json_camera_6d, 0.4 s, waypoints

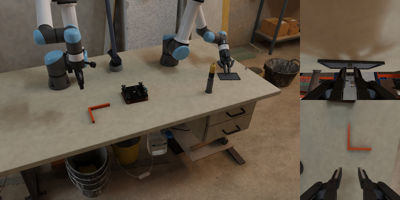R -379 -90 1406, -1 81 59, 40 54 -74, 40. L 565 -221 1889, 8 97 -24, 99 -5 11, 18. Camera 1715, 1 -81 -59
{"right": {"position": [-0.379, -0.090, 1.406], "rotation": [0.914, -0.228, 0.335, 0.405, 0.540, -0.738], "gripper": 0.040}, "left": {"position": [0.565, -0.221, 1.889], "rotation": [-0.092, 0.248, 0.964, 0.993, -0.052, 0.108], "gripper": 0.018}}

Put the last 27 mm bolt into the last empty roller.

{"right": {"position": [-0.379, -0.090, 1.406], "rotation": [0.914, -0.228, 0.335, 0.405, 0.540, -0.738], "gripper": 0.040}, "left": {"position": [0.564, -0.214, 1.893], "rotation": [-0.092, 0.247, 0.965, 0.993, -0.053, 0.108], "gripper": 0.018}}
